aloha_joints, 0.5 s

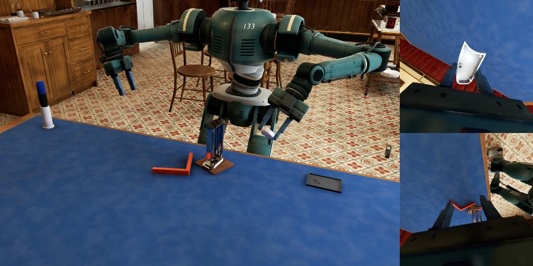R joints 60 72 -51 105 101 -92 123, 417 -319 241, 0 33 -94, -100 2 1, 62. L joints 82 71 -86 109 -100 45 -137, 541 272 245, 59 -36 -72, 9 92 -38, 42. Torso joints 406. Base. Camera 1423 457 670, -81 -37 -44, -42 91 1
[1.439, 1.234, -1.498, 1.898, -1.745, 0.781, -2.391, 0.38, 1.043, 1.248, -0.883, 1.841, 1.761, -1.613, 2.152, 0.56, 0.406, 0.000, 0.000, 0.000]

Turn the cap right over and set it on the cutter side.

[1.269, 1.258, -1.474, 2.095, -1.778, 0.235, -2.548, 0.29, 0.962, 1.065, -0.835, 1.794, 2.137, -1.510, 2.250, 0.56, 0.411, 0.000, 0.000, 0.000]
